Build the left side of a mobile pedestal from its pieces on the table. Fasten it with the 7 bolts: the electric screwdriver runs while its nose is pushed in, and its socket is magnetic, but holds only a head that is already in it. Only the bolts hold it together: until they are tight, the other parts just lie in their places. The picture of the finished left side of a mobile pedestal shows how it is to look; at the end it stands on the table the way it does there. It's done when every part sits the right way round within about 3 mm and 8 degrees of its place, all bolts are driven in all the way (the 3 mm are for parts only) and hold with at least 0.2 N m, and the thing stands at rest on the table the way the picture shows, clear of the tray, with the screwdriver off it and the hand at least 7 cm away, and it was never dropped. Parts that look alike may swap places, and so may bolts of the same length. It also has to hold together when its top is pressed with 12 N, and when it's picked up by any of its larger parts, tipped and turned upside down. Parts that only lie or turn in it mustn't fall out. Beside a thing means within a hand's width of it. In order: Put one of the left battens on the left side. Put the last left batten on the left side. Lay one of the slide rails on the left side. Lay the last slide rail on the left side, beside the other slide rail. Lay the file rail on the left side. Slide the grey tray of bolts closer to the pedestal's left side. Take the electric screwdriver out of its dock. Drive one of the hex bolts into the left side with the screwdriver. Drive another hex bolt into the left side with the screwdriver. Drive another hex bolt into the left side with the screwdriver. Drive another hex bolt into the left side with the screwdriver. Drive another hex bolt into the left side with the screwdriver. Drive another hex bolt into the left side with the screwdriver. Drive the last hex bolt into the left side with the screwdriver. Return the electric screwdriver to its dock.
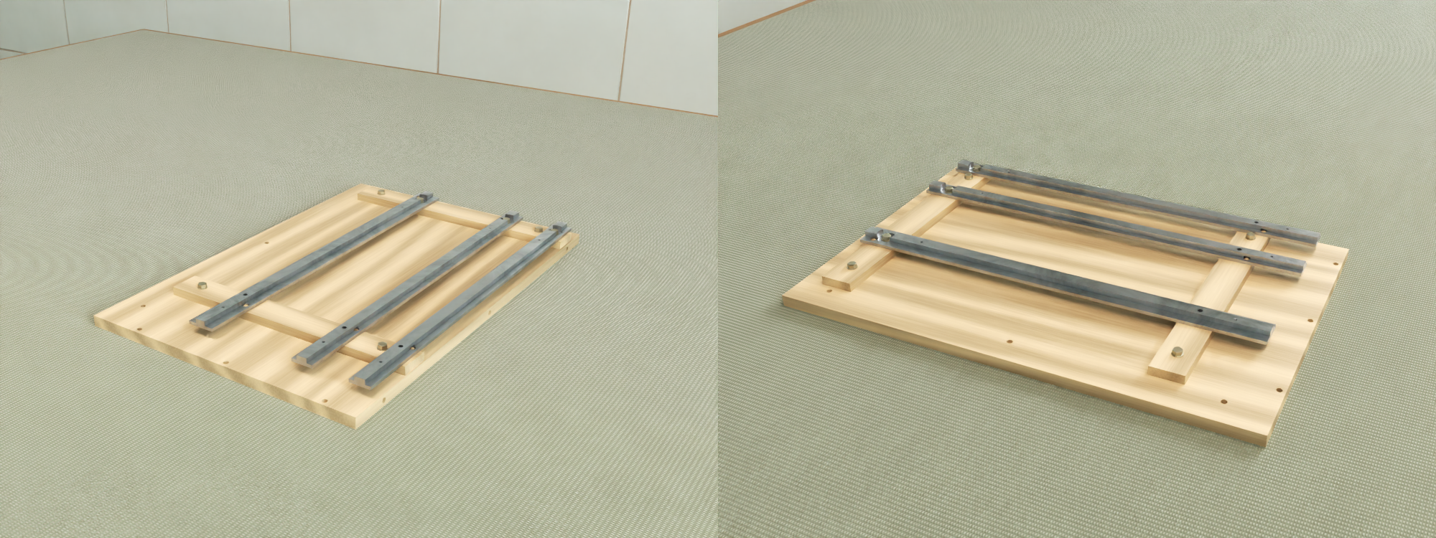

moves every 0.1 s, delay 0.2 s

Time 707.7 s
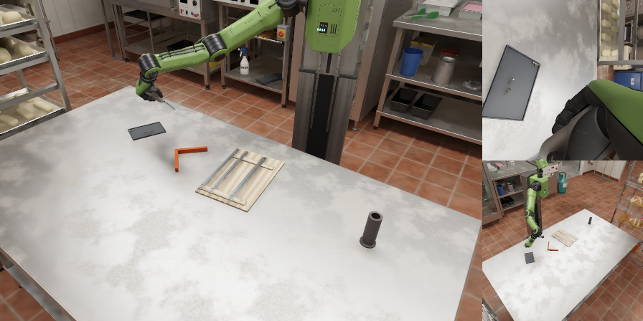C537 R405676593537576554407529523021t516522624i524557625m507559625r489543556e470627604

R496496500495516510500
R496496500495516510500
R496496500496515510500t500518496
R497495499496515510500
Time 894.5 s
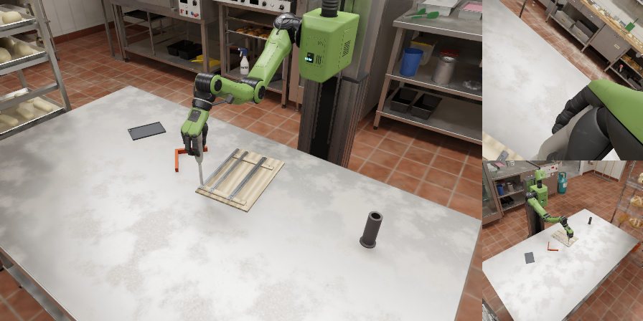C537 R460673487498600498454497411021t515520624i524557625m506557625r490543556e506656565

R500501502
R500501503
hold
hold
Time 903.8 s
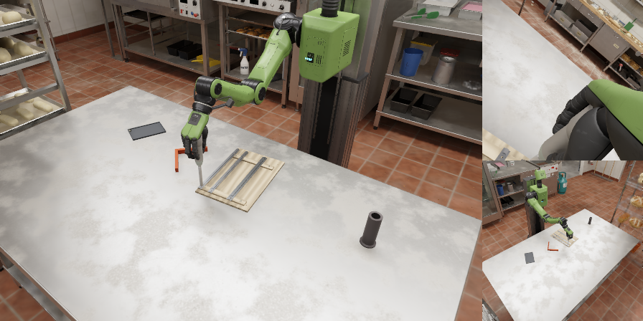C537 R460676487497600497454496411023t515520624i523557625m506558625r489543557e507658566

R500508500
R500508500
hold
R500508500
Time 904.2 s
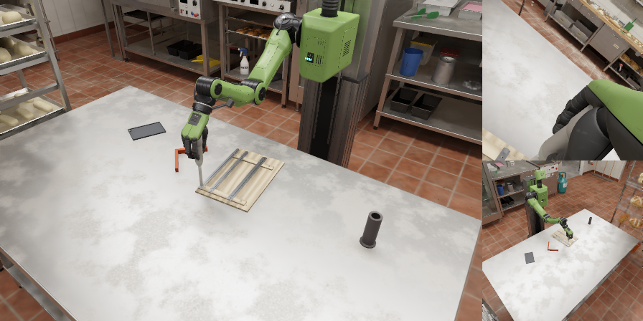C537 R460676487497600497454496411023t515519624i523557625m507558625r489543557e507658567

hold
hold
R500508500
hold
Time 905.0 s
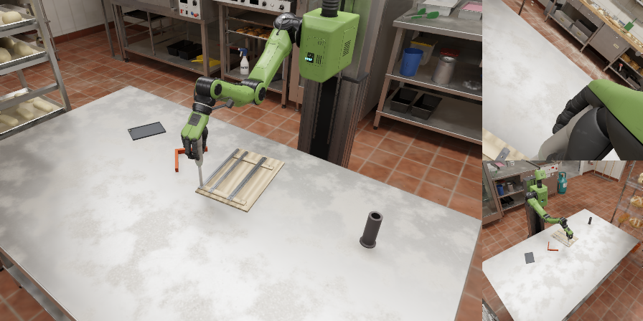C537 R460676487497600497454496411023t515519624i523557625m507558625r489543557e507658567

hold
R500508500
hold
hold
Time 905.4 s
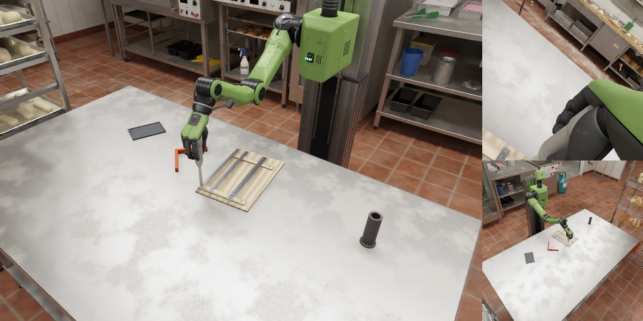C537 R460677487497600497454496411023t515519624i523557625m507558625r489543557e507658567

R500509500
hold
hold
R501508501t503508499
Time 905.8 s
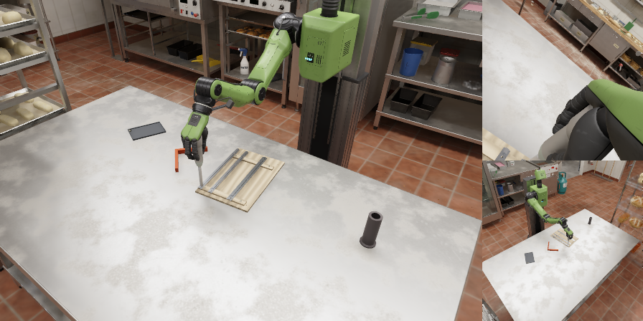C537 R460677487497600497454496411023t514519624i523557625m507558625r489543557e507658567

Rt505508499
R500508501
hold
hold
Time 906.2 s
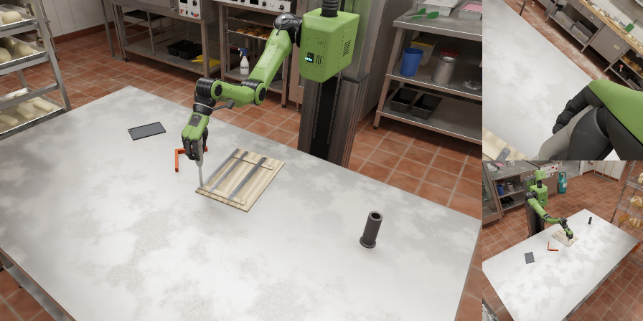C537 R460677487497600497455496411024t513519624i523557625m507558625r489544557e507659567

R499509501i500499500
hold
hold
hold
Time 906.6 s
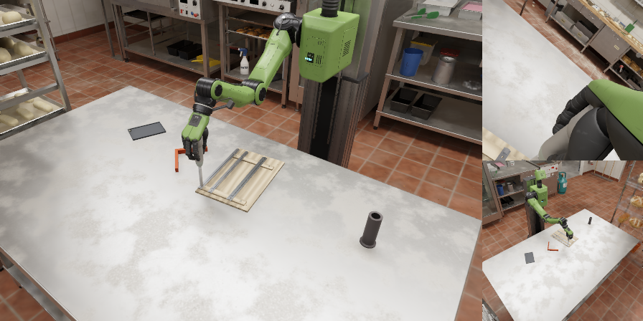C537 R460677487497600497455496411024t514518624i523557625m507558625r489544557e507659567

hold
hold
R499509501
Rt503509499
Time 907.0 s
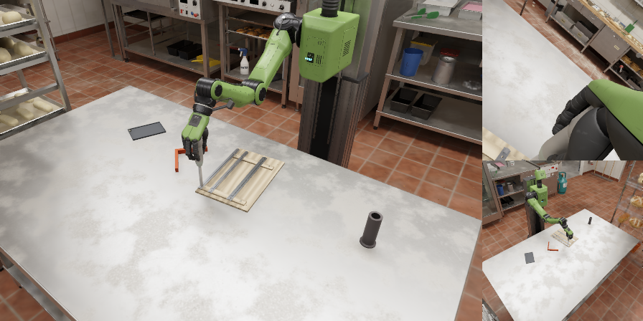C537 R460677487497600497455496411024t515518624i523557625m507558625r489544557e507659567

hold
Ri500498499
hold
hold
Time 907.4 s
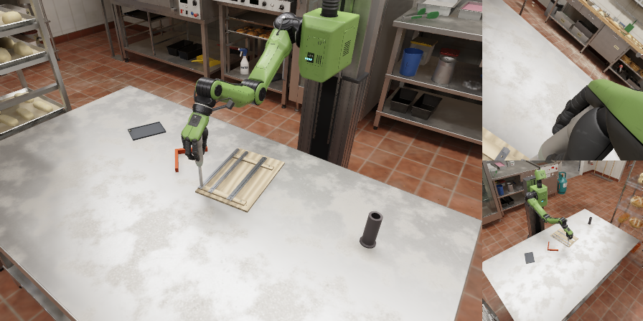C537 R459677487497600497454496411024t516518624i523557625m507558625r489543557e507658567

hold
hold
hold
hold
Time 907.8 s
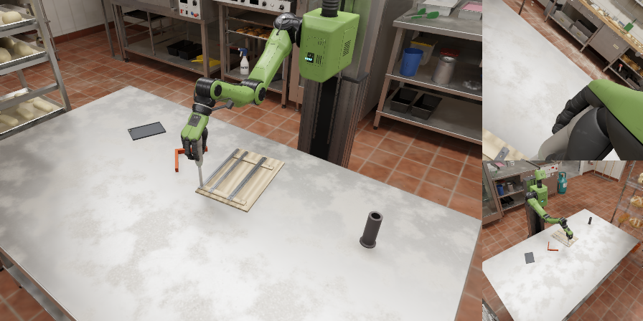C537 R459677487497600497454496411024t516518624i524557625m507558625r489543557e507658567

Rt501509499m499497498
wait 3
Rm500498499
Rt500508499
Rt501512499i499496499m500496499r501499500
Rt501519497i499493498m500493497
Rt501522496i498492497m500492496r501499499
R501507499
R502505499r500500499
R502503499
R501502500
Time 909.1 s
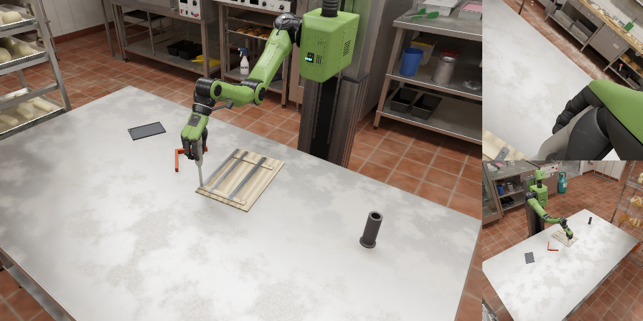C537 R459677487497600497454496411022t516519624i523557625m506557624r489543557e507658567

R501501500
R501500500r501500498
hold
R500501500i499492497
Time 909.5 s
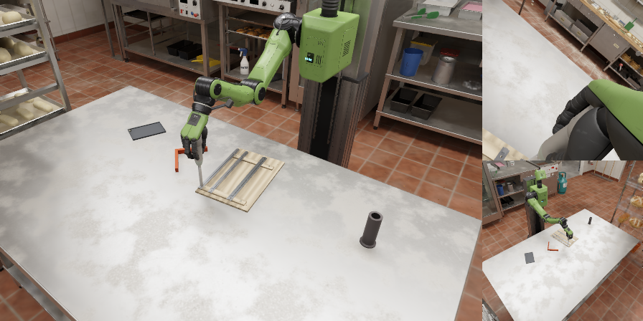C537 R459676487497600497454497411022t516520624i523557625m506557624r489544557e506658566

R500500501
Rt500521495
R501499500
R503498499
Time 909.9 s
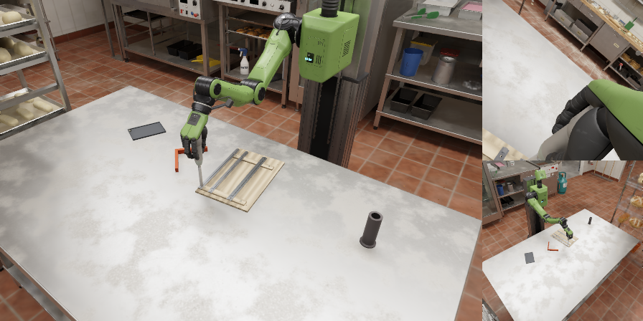C537 R459676487497600498454497411022t516520624i523557625m506557624r489544557e506658567

R504498499500499500500
hold
R502497500
R500497501500501499500
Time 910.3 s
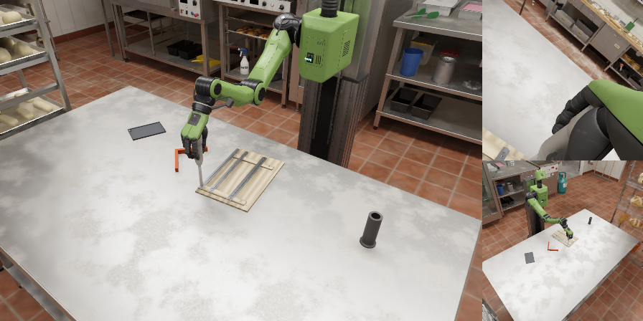C537 R460676487497600498454497411022t516520624i523557625m506557625r489544557e507658566

R499496501
hold
R501496500
R503496499
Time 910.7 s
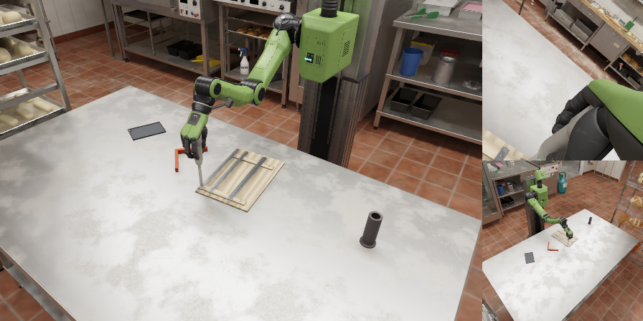C537 R459676487498600498454497412022t516520624i523557625m506557625r489544557e506658567

R504497499
R503499499500499500500
R501499500
Rt499520495
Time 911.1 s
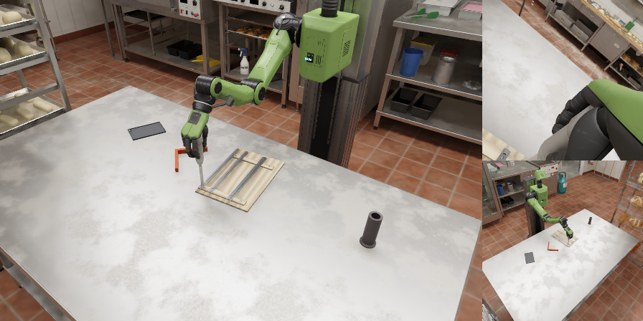C537 R460675487498600497454497411022t516520624i523557625m506557624r489544557e507658566

R500498501
hold
hold
R500499500
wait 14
Rt498520496
hold
hold
Rm499493497
hold
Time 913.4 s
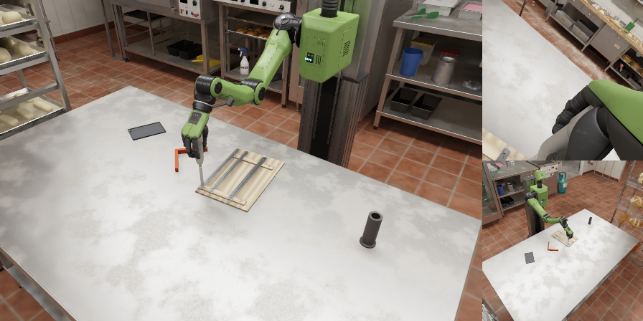C537 R460675487498600497454497411022t515520624i523557625m506557624r489544557e507658566

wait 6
R499498500
R496494502501501500500
R491491504501503500500
R484492508501505500500
R477495513501506500500
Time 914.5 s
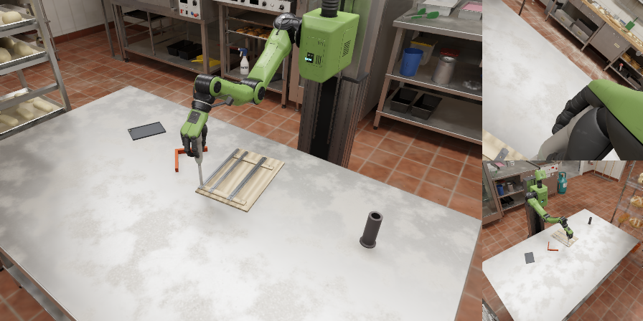C537 R458673488498600498453497412022t515520624i523557625m505557625r489544557e505656566

R469497519501508500500
R463499524501510500500
R459500528502511500500
R458500530502512501500
